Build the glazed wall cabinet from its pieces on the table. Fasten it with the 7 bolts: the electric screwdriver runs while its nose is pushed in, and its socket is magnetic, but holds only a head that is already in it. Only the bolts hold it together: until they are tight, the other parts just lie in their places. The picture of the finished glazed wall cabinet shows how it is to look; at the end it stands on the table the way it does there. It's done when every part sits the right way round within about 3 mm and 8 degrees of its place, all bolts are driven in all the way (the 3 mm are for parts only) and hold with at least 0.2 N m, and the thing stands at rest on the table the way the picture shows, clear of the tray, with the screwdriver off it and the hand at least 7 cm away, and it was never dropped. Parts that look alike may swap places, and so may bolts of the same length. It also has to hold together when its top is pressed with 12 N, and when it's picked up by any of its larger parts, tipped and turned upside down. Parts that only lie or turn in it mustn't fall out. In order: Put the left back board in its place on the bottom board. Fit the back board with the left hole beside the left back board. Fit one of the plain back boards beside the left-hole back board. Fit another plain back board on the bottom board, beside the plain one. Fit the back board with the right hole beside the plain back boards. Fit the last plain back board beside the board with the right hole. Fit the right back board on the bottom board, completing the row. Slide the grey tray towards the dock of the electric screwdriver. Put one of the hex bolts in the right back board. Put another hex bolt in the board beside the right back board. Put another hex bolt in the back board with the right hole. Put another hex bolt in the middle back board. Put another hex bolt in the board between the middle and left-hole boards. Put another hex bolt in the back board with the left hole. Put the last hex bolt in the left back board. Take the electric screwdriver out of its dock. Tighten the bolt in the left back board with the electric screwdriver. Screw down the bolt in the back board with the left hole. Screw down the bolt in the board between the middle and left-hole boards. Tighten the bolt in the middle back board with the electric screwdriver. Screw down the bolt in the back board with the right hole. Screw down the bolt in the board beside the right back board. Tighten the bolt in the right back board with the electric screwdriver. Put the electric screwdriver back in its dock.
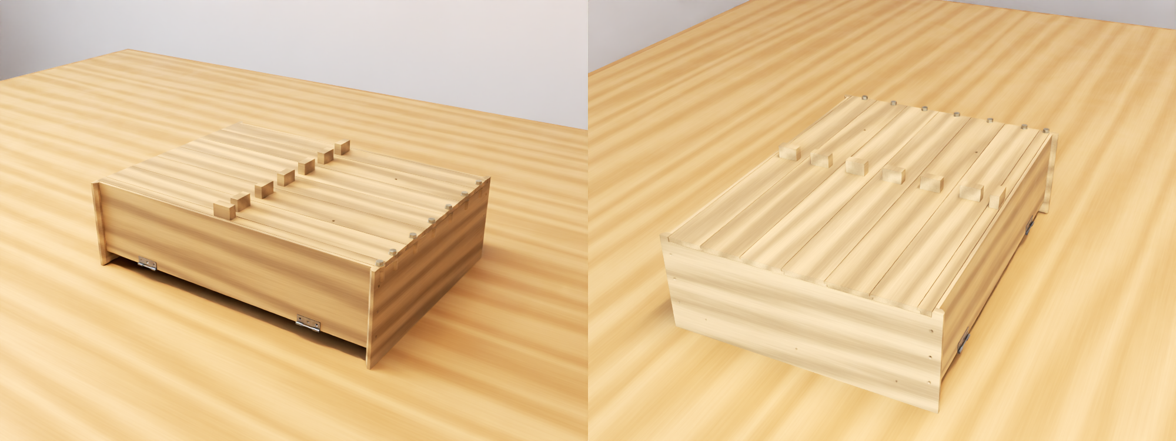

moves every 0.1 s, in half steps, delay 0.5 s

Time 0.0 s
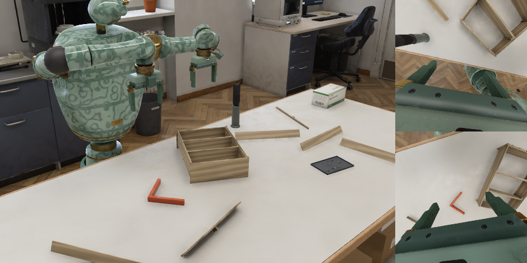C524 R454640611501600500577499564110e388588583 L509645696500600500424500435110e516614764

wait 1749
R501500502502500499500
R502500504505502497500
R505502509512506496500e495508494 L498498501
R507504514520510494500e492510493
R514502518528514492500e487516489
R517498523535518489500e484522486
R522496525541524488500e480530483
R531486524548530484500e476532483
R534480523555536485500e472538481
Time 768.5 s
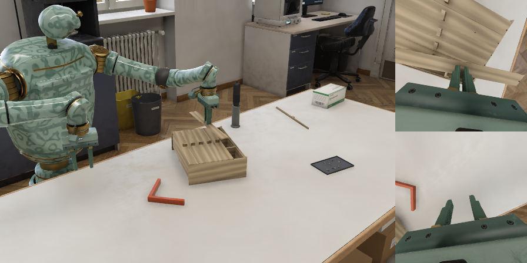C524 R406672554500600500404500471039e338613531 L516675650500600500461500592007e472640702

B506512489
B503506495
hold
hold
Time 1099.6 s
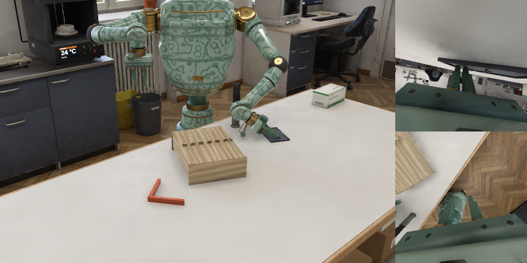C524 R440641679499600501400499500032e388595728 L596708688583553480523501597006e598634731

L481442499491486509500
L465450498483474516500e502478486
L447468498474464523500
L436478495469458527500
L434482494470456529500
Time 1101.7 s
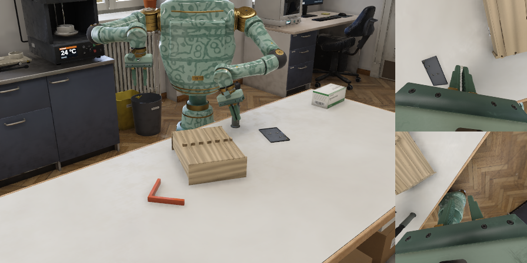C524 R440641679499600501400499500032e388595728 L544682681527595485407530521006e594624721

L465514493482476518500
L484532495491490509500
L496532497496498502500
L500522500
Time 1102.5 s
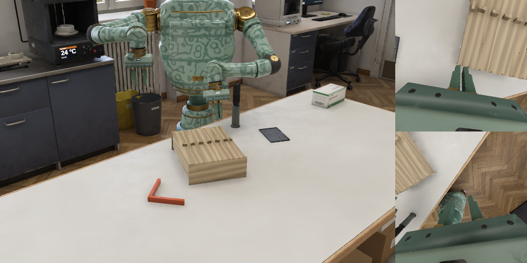C524 R440641679499600501400499500032e388595728 L525682677510593463403500474006e588631723

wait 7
L500500500
hold
hold
hold
hold
hold
hold
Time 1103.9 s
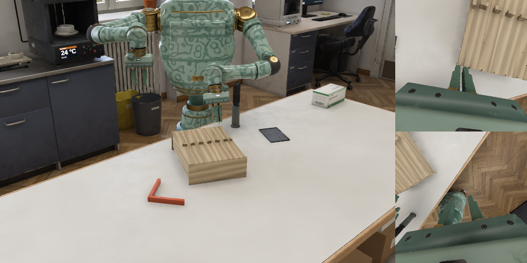C524 R440641679499600501400499500032e388595728 L526684677510592463403500474006e588632723

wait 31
L500500500501500497500
L502504499505500493500
L502506499506500490500
L504506498504500491500
L503504501
L501504502
hold
hold
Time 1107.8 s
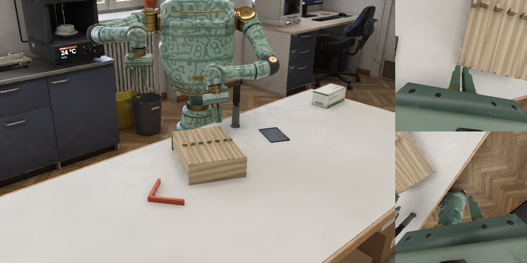C524 R440641679499600501400499500032e388595728 L526685677514593466403505474006e586632722

hold
hold
hold
hold
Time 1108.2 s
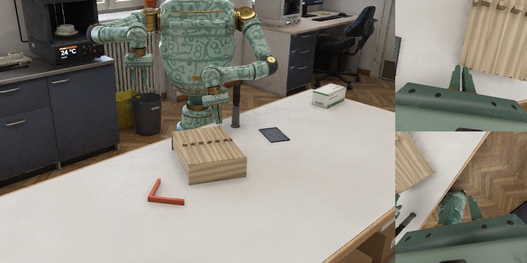C524 R440641679499600501400499500032e388595728 L526686677515593467404507474006e585632722

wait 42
L501500502
L501502502
hold
hold
L500500500
hold
hold
L500500500
hold
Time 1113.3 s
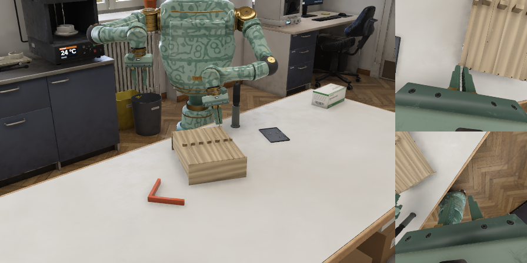C524 R440641679499600501400499500032e388595728 L526686677515593467404507474006e585632722

L503502501
hold
L502500499
L500500500
hold
L499500503
hold
L501500502
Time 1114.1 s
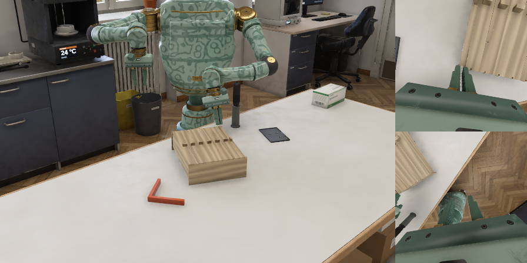C524 R440641679499600501400499500032e388595728 L526687677515593466404507474006e585632723

hold
L501502502
hold
L500504500
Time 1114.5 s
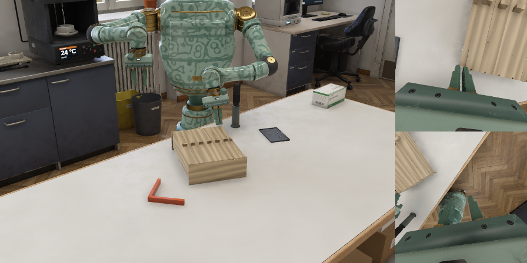C524 R440641679499600501400499500032e388595728 L526687677515593467404507474006e585632723

L500504500
L501504502
L501502502
L503502501
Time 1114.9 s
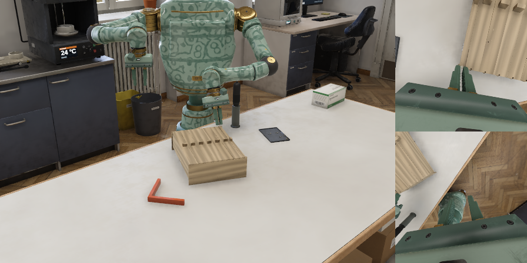C524 R440641679499600501400499500032e388595728 L526687677515593466404507474006e585632723

hold
hold
L504502503
L502502504
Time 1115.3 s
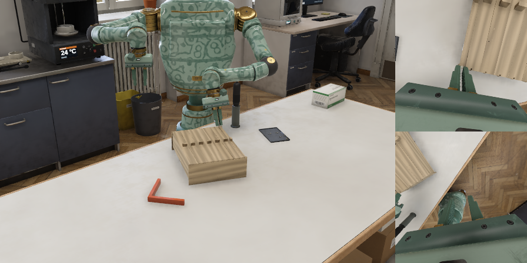C524 R440641679499600501400499500032e388595728 L526688677515593466404506474006e585633723

hold
L501502502
hold
hold
L503502501
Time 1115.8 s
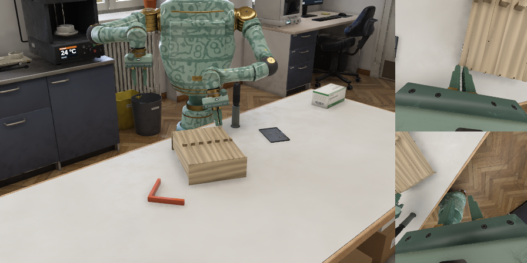C524 R440641679499600501400499500032e388595728 L526688677515593466403506475006e585633723

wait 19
L503502501502500499514
L503502501502500499506
hold
hold
hold
hold
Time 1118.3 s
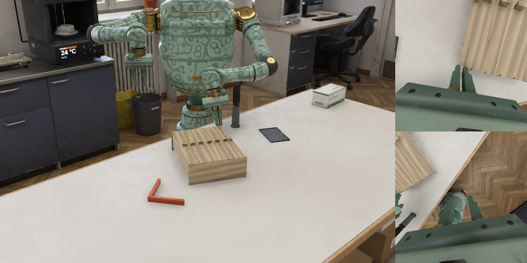C524 R440641679499600501400499500032e388595728 L526688677515593466404506475006e585633723

hold
hold
hold
hold
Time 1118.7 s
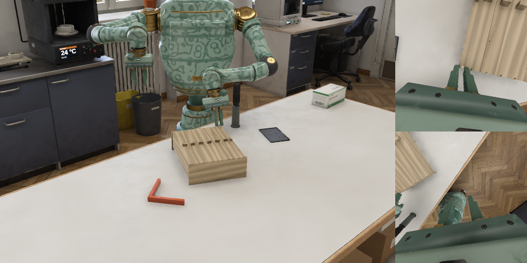C524 R440641679499600501400499500032e388595728 L526688677515593467404507475012e585633723

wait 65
L500498500
L500486500
L501470502
L512456505507506496500
L528454506514512493505
L554478512528524485500
L577506518542534480500
L585518521548540479500
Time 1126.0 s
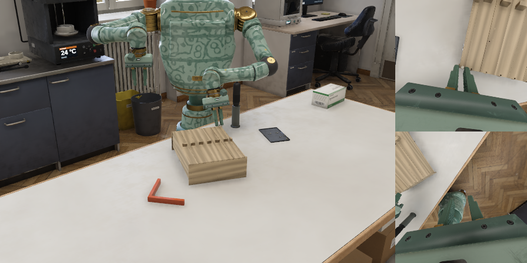C524 R440641679499600501400499500032e388595728 L526687677515593467404507475012e585632723

L586520523548540479500
L587520524547540478500
L589518523547540478503
L589516523549542477500
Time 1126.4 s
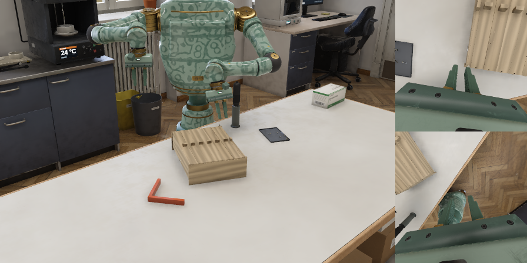C524 R440641679499600501400499500032e388595728 L532680678518595475402515485017e589627721

L590516521549540477500
L591516518547540478500
L589516519547540478505
L590516516546542476500e495494494
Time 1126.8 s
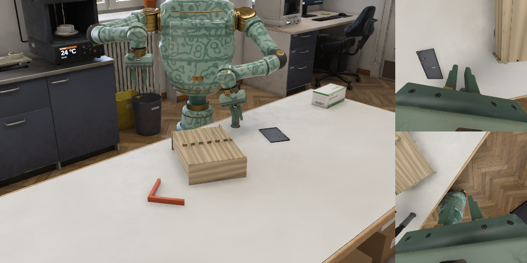C524 R440641679499600501400499500032e388595728 L551684683530595501407529521017e595624722

L591514514546542476500e493486490
L591514511545540479500e492492493
L587518511543538480500e493506499
L568530510534532482500
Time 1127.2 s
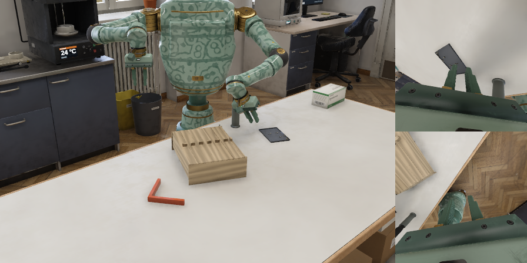C524 R440641679499600501400499500032e388595728 L572688687551583523427527562025e596623721

L546544505523522488500
L524546503512512494500
L508540503
L498524501
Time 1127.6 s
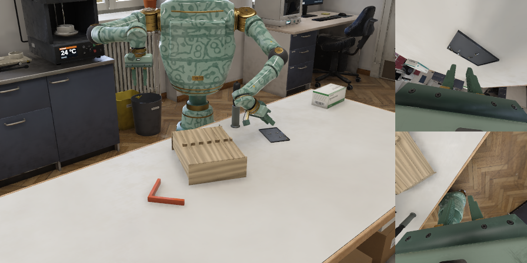C524 R440641679499600501400499500032e388595728 L589691690569566530449514585025e595621720

L498508501
hold
hold
hold
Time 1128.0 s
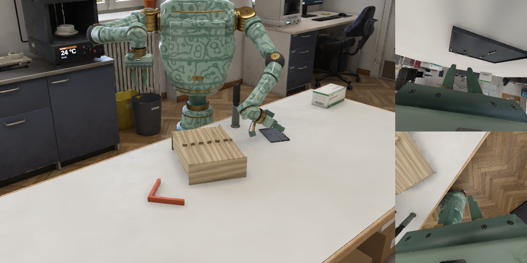C524 R440641679499600501400499500032e388595728 L600700691579553530465500594025e590629723

hold
hold
hold
hold
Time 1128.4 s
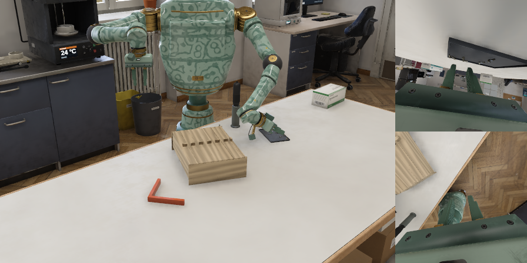C524 R440641679499600501400499500032e388595728 L600703691579553529466500594025e590630723

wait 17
L500502500500500500489
L500510500500504500500
L500516500500506500500
L500518500
L500516500500504500500
L500514500
L501510502
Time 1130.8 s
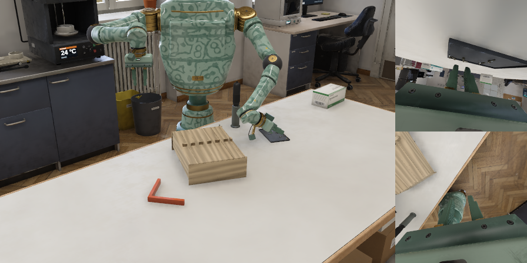C524 R440641679499600501400499500032e388595728 L600703691580553529466500594014e590630723

L501506502
hold
L498502501
hold
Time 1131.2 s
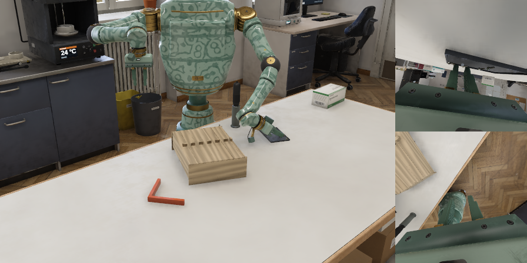C524 R440641679499600501400499500032e388595728 L600707691581553526469500595014e587633724

hold
hold
hold
L501502502
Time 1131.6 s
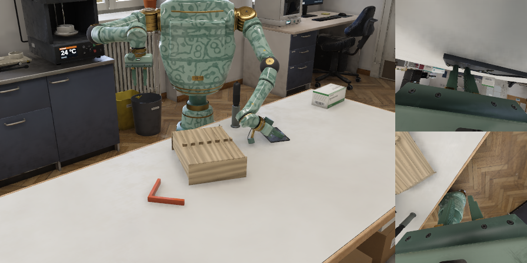C524 R440641679499600501400499500032e388595728 L600708691581553526469500595014e587633724

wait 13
L501502502500498500486
hold
hold
hold
L501500502
L501488502
L498470501498500501500
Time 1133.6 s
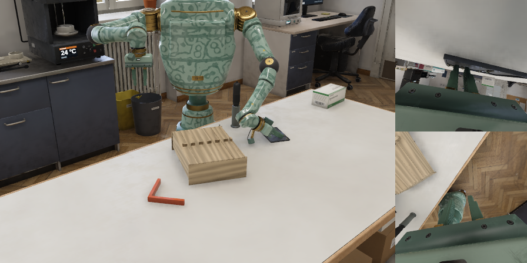C524 R440641679499600501400499500032e388595728 L600708691581553526469501595006e586633724

L486450498493494504500
L469442496484486508500
L443452489473474514500
L421466487464462521500
L410474488458458524500
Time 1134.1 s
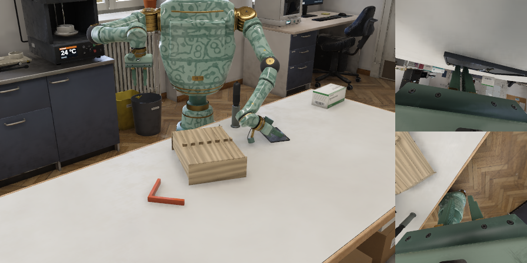C524 R440641679499600501400499500032e388595728 L600706691581553526469501595006e587633724

L409476489458458524500
L408476487458458524500
L407474486457458525500
L406474484457458525500
